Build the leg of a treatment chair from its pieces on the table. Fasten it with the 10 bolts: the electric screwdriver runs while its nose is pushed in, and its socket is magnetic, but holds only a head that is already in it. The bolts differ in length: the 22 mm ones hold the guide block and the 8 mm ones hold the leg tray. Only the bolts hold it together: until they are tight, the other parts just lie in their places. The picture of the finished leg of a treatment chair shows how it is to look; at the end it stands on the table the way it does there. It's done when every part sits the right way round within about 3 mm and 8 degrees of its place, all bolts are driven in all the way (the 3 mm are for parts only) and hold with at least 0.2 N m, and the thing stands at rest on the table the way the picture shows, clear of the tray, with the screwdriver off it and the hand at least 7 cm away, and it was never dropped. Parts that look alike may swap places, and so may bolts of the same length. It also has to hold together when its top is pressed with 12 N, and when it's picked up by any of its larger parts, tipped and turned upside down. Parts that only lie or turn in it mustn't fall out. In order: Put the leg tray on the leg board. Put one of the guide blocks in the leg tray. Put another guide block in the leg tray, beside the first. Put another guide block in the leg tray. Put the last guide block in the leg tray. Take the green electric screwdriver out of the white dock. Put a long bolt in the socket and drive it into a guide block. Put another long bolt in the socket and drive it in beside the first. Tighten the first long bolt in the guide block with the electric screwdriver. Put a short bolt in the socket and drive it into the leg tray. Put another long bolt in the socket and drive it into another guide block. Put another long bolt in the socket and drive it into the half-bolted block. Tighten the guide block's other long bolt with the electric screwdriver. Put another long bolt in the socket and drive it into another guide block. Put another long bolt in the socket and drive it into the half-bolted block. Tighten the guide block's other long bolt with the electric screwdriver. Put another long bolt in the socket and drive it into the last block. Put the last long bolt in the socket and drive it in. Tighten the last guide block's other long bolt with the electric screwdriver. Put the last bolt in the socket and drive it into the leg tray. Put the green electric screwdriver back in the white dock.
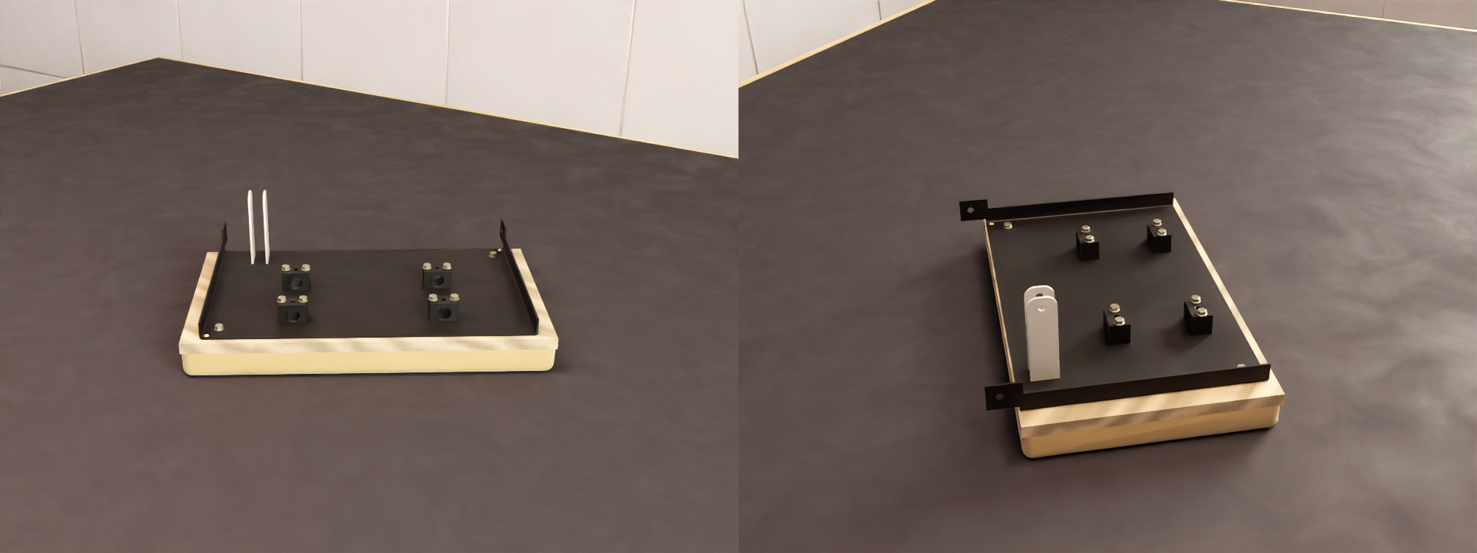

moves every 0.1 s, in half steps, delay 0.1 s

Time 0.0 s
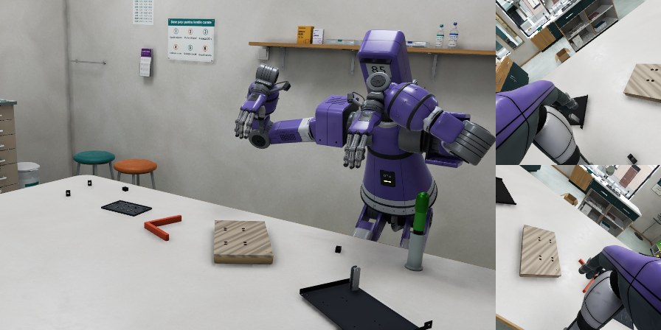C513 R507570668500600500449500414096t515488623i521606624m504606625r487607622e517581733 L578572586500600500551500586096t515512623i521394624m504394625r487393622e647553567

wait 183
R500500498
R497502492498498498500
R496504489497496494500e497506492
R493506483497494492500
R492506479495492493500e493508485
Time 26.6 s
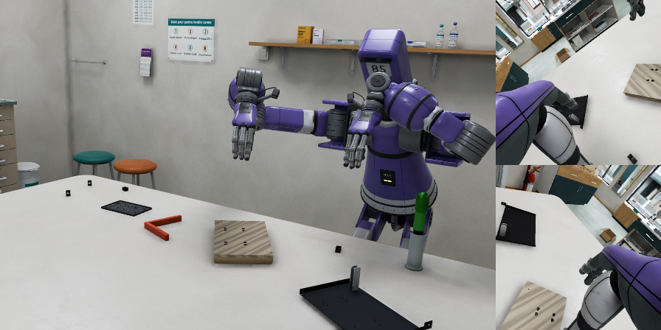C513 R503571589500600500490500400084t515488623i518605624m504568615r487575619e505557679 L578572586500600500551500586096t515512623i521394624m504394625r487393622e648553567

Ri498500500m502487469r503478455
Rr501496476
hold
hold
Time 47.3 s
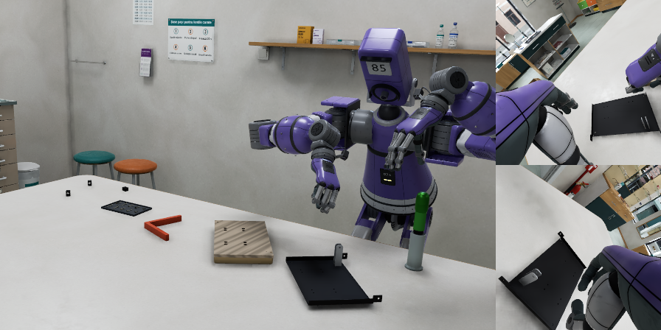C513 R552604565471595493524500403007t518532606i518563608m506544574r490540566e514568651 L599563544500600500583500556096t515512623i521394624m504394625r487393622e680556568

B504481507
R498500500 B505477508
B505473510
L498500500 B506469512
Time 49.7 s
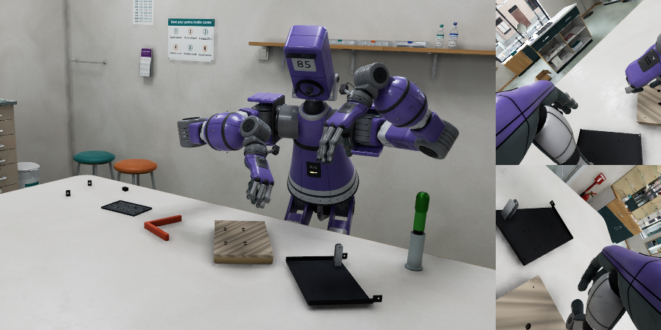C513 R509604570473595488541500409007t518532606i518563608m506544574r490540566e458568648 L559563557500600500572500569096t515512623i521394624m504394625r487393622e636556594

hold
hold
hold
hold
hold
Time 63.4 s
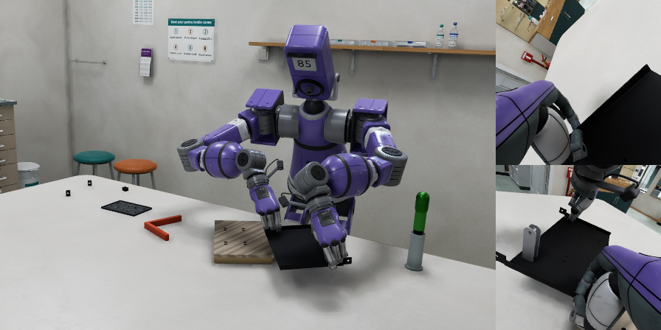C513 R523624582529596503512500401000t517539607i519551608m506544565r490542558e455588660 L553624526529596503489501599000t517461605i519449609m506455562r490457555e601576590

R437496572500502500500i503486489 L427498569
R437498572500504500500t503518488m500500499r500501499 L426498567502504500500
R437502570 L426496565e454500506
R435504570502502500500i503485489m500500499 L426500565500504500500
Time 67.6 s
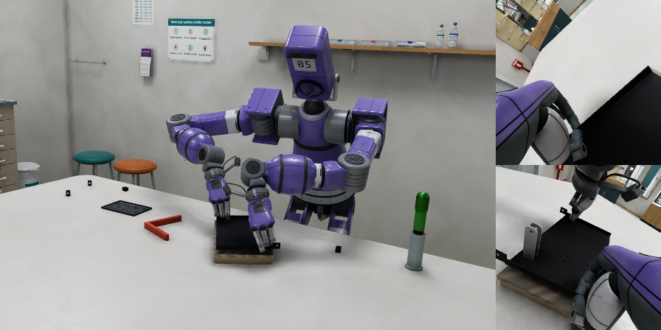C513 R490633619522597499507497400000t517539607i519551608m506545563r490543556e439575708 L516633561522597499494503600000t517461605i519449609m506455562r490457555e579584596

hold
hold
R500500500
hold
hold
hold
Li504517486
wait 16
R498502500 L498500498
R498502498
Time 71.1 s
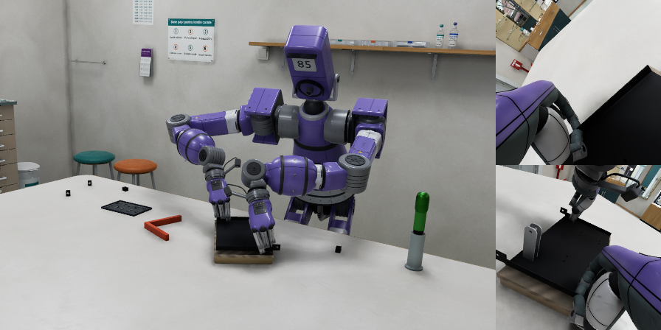C513 R490634619522598499507497400000t518539607i519551608m506545563r490543556e439576708 L516633561522597499494503600000t517461606i519449609m506455562r490457555e579584596

R498498500 L496498501
hold
R498498498 L498498498
R500498498 L502498498
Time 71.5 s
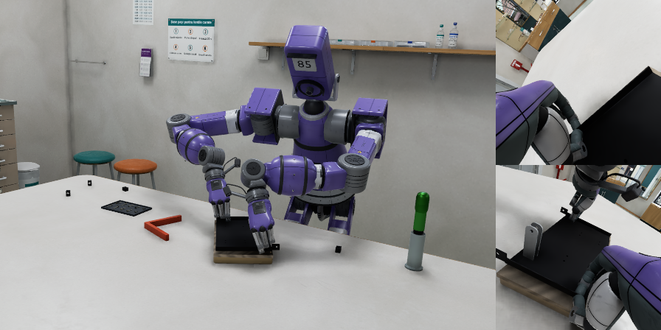C513 R490633619522597499507498400000t518539607i519550608m506545563r490543556e439576708 L516633561522597499494502600000t517461606i519449609m506455562r490457555e579584597

R502498498
L504498499
R502498500
L502498500
R500498502 L498498500
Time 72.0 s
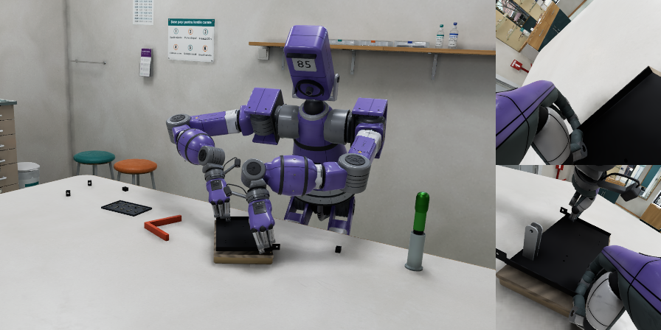C513 R490633619522598499507497400000t518539607i519551608m506545563r490543556e439576708 L516633561522597499494503600000t517461606i519449609m506455562r490457555e579584596

hold
hold
hold
hold
hold
hold
hold
Lt501485491
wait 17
R500500500 L500500502498500500500
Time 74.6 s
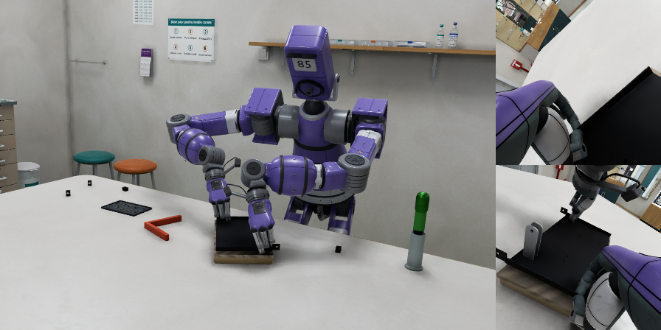C513 R490633619522598499507497400000t518539607i519551608m506545563r490543556e439576708 L516633561522597499494503600000t517461606i519449609m506455562r490457555e579584596

R500502500 L500502502
R500504500498500502500i503486490 L500504502
R500504500 L500504500500500502500
L500504502
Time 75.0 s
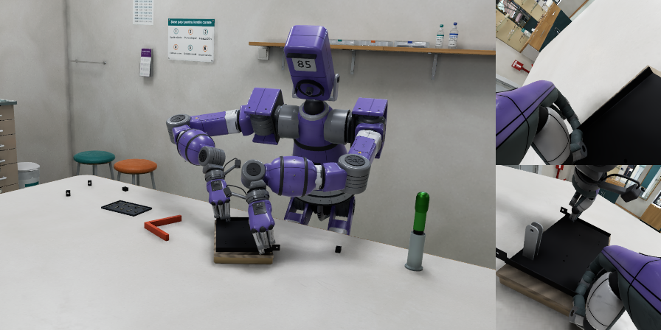C513 R490634619521598498507497400000t518539607i519551608m506545563r490543556e439576708 L516634561522598498494503600000t517461606i519449609m506455562r490457555e579585597

R500502500 L500502502498500502500
hold
hold
hold
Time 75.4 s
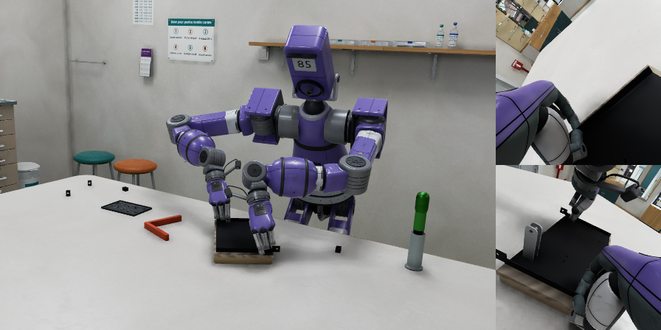C513 R490635619521598498507497400000t518539607i519551608m506545563r490543556e440576708 L516634561521598497494504600000t517461606i519449609m506455562r490457555e580585596

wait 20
Lt502486491
Rt503515490i502489492 Lt501489493i503514488
R500498500498500502500t503512492i502492494 L500500502t500492495i502511491
R500496500t501506497i501496498 L500498500t500496498i501505496
R500494500500500500500t500499500i500500501 L500494500t500501500i499500500
R498486498i500501500 L498486500i500499500
R496476499t500498500i500502500 L496476501t500502500i500498500
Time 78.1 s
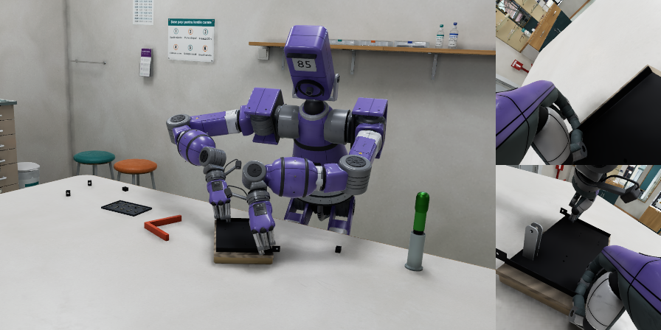C513 R490634619521598498507496400000t518538607i520551609m506545563r490543556e439576708 L516634561521598497494504600000t517462606i519448609m506455562r490457555e580585596

R496466501t500498500i500503500 L496468501t500504500i500494500m500501502r500501502
R496460501t500495500i499507500m500499503r500499502 L498458500t500506500i499492500m500501504r500501503
R498460500t499493499i498510499m500499506r500498506 L500458500t500507501i498491500m500501507r500501505
R498470502t500495499m500500506r500497507 L500468500t500504501m500501507r500501505
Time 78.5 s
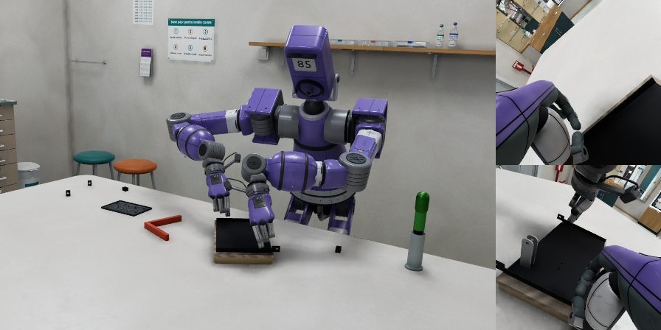C513 R489627618521598497507496400001t518534607i519557608m506544565r490542557e439573709 L515627561521598497494504600003t517466606i519441608m506456565r490458558e580582595

R500484502t499498500m500500506r500498506 L500484500i500498499m500500506r500501506
Rm500500505r500500504 L500492500m500500504r500501505e500488498
R500500500m500499504r500500503
Rm500500502 Lm500500502
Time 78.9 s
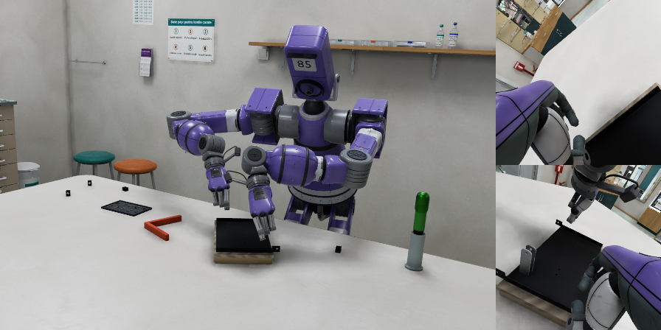C513 R489624619521598498507496400007t517531607i518563608m506544573r490540565e439572709 L515623561521598497494504600007t517469607i518438608m507457573r490459565e579579595

Lr500500501
hold
hold
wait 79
R500494500 L500496500
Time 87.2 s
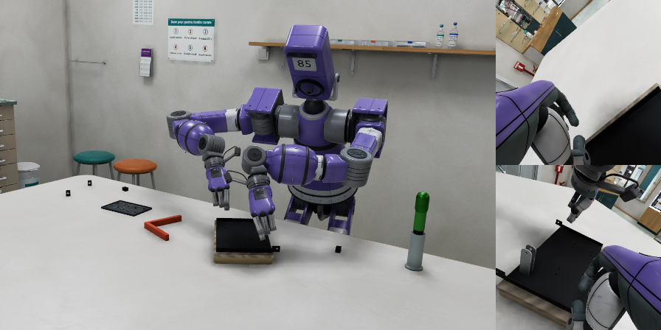C513 R489624619521598498507496400007t517531607i518563608m507544574r490540566e439572709 L515623561521598497494504600007t517469607i518438608m507457574r490459566e579580595

R500482498 L500484500
R499462496 L500464500
R498434490500500502500 L504432499500502502500e508450486
R495412481501500506500e495484472 L510408498500508502500e521416480
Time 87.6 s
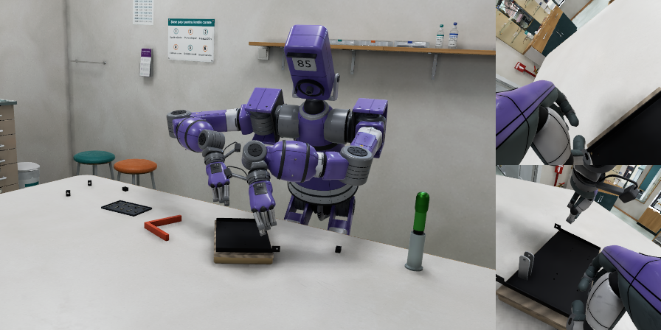C513 R489616618520598498507496400007t517531607i518563608m507544574r490540566e439571708 L516617561520598497494504600007t517469607i518438608m507457574r490460566e580575594

R492400465502498510500 L520392497500512502500e537394479
R487404445502498512500 L529390493501516504500e550390485
R483420424502500514500 L537392490503520506500e563410489
R479442410501500518500 L546398486503526506500
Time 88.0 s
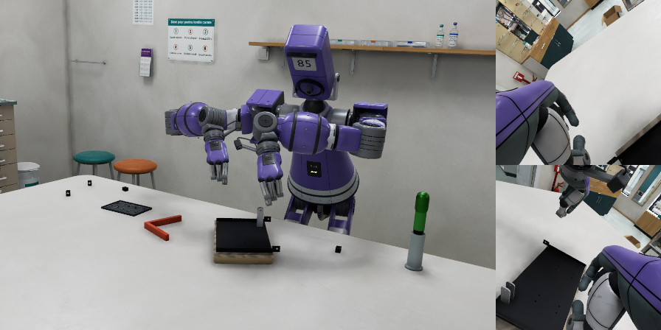C513 R486597608513599499508498400007t517531607i518563608m507544574r490540566e439568695 L521594560517598495505504600007t517469607i518438608m507457574r490460566e589554591

R475468403501500520500 L560404484503532508500
R477486415501500518500 L572414480503536508500
R483500438500500512500 L583426478506540509500e616480504
R490504465499502508500e509500470 L593440474508546509500
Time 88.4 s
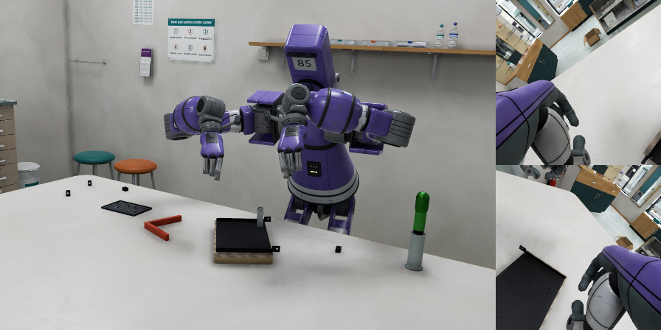C513 R481593591501600500508500400007t517531607i518563608m507544574r490540566e442569677 L534577556511599494530502595007t517469607i518438608m507457574r490460566e610548589

R495504485 L602450470508550511500e623516518
Re502492500 L604460470508550511500
L600484469510548509500e591534523
L586482471507542507500
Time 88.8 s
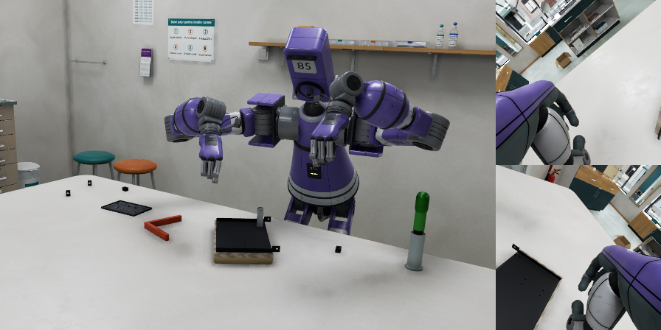C513 R480593589500600500507500400007t517531607i518563608m507544574r490540566e442570674 L552569551503600497557501582007t517469607i518438608m507457574r490460566e628551592

L561504479507530503500
L532498486503518504500
L511502494
hold
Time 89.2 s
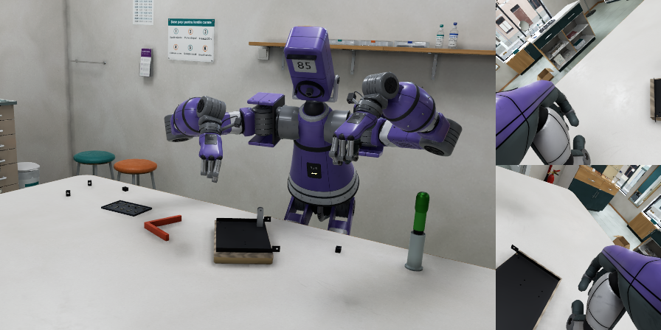C513 R480593589500600500507500400007t517531607i518563608m507544574r490540566e442569675 L563568547499600500572501569007t517469607i518438608m507457574r490460566e639555596

hold
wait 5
B499501501
B494505506
B487511513
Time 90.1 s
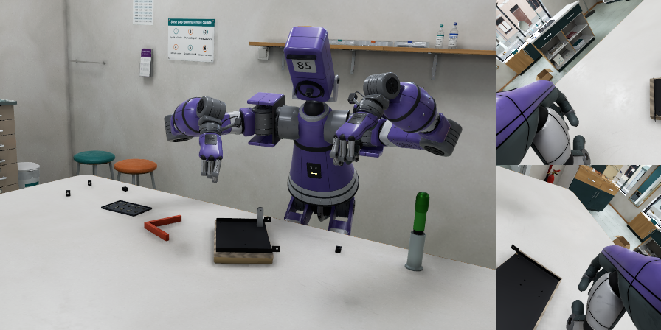C513 R481594589500600500508500400007t517531607i518563608m507544574r490540566e443569675 L564568547500600500571500570007t517469607i518438608m507457574r490460566e640555596

B479518521
B472523528
B466527534
B461531539
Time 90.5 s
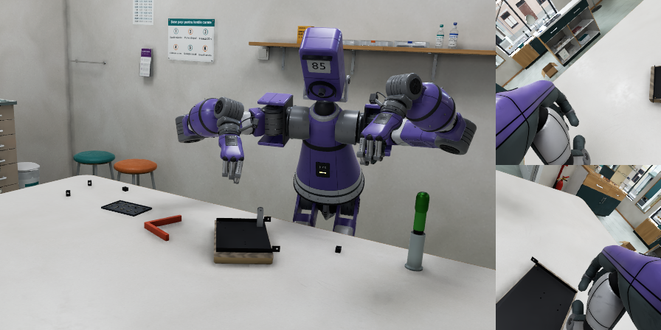C513 R502594589500600500515500401007t517531607i518563608m507544574r490540566e458569672 L588568554500600500566500575007t517469607i518438608m507457574r490460566e660554609

L503498504500500500500 B459534541
B456536543
B456536544
B457535544
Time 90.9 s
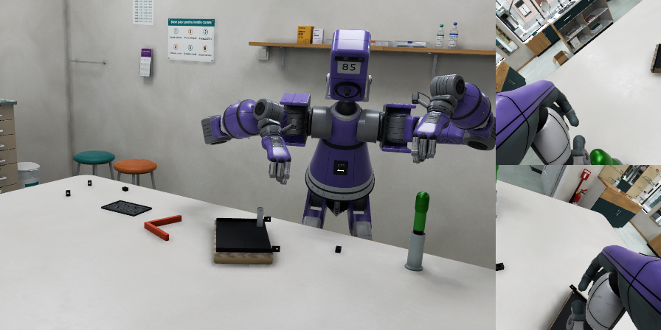C513 R536593594499600500527500404007t517531607i518563608m507544574r490540566e482569671 L626568569500600500556500583007t517469607i518438608m507457574r490460566e690554632

B459533542
B462530538
B467526532
B472523528
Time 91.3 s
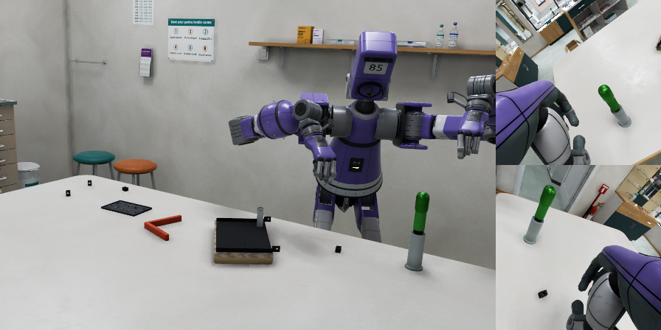C513 R565593602499600500537500407007t517531607i518563608m507544574r490540566e503569672 L657568587500600500547500588007t517469607i518438608m507457574r490460566e714554657

B480517521
B487511514
hold
hold
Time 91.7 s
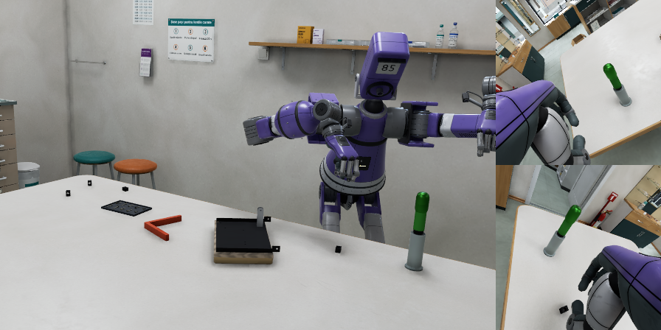C513 R577593606499600500541500409007t517531607i518563608m507544574r490540566e511569673 L669568595500600500543500590007t517469607i518438608m507457574r490460566e723555667

hold
hold
hold
hold
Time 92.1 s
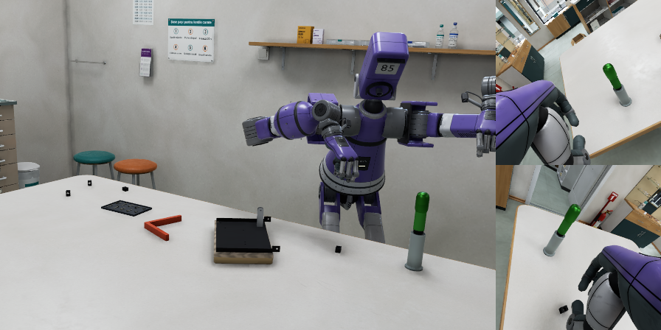C513 R576593605500600500541500409007t517531607i518563608m507544574r490540566e511569673 L668568595500600500543500590007t517469607i518438608m507457574r490460566e722554667

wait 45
Rt501499502i500502504
Rt501491511i498512513
Rt500475517i497528517
Rt500467514i498536510
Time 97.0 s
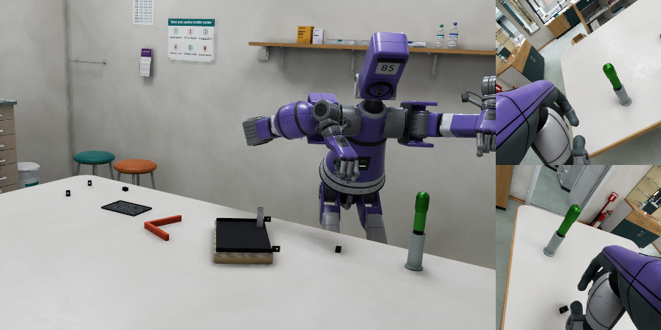C513 R576593606500600500541500409018t518525614i516572618m507544574r490540566e511569673 L669568595500600500543500590007t517469607i518438608m507457574r490460566e723554667

Rt500470505i500524502
Rt498482500i501513498
Rt497491499
Rt498496499
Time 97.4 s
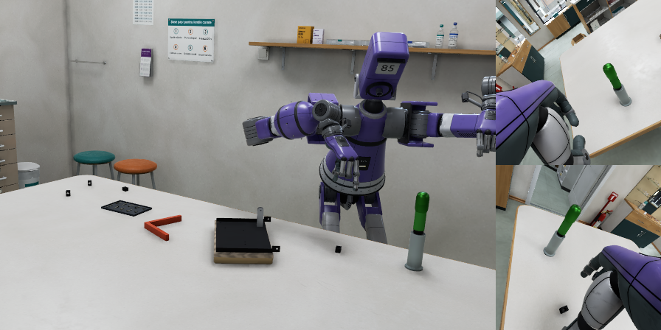C513 R576593606500600500541500409069t516490624i515605624m507544574r490540566e511569673 L669568595500600500543500590007t517469607i518438608m507457574r490460566e723554667

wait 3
Rt500501500i500499500
R497500494497500505500t500507502i500494502
R491500485494502511500t500512501i500489501
R478504465488502526500t500515501i500485501
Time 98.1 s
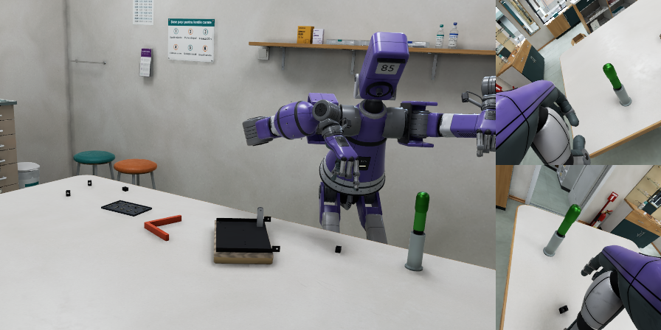C513 R576593605497600499541500409066t515492624i515602625m507544574r490540566e512569672 L669568595500600500543500590007t517469607i518438608m507457574r490460566e723554667

R464514443483504541500t500511500i500488500
R455526427478506550500t500510500i500489500
R450540421477506553500t500512500i500488500
R446552420476504551500t500512500i500488500
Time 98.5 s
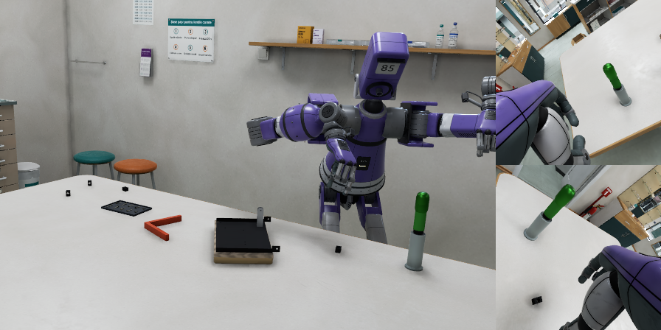C513 R567597592469594488538500407041t515508625i515584625m507544574r490540566e517569667 L669568595500600500543500590007t517469607i518438608m507457574r490460566e723554667

R444562422478504550500t500510500i500495500
R449570426480504548500t500502500i500495500e529522479
R453578429481504544500t500502500
R459586438484504539500t500500499i500498500
